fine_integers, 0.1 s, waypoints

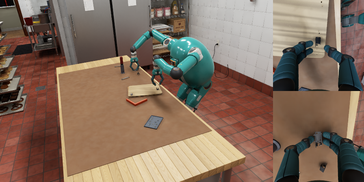R 395 -498 777, 0 0 -100, -99 14 0, 23, tips 0 -21 146, 12 19 146, -12 19 146. L 384 106 837, 0 0 -100, -96 27 0, 29, tips 0 24 145, 12 -22 146, -12 -23 146. Base. Camera 1119 1740 1669, -27 -85 -45, -94 34 -7
39515,-49834,77701,-20577,23729,54,2279,0,-2053,14565,1151,1936,14650,-1152,1936,14650,38447,10568,83687,18961,-25047,51,2926,0,2386,14546,1152,-2229,14636,-1151,-2270,14641,0,0,0

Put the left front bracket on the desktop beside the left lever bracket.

39428,-49883,77676,-20579,23733,61,36,0,-1422,14566,1151,1172,14655,-1152,1176,14656,38438,10575,83725,18961,-25046,50,2999,0,2377,14549,1152,-2323,14630,-1151,-2281,14636,-1,10,0
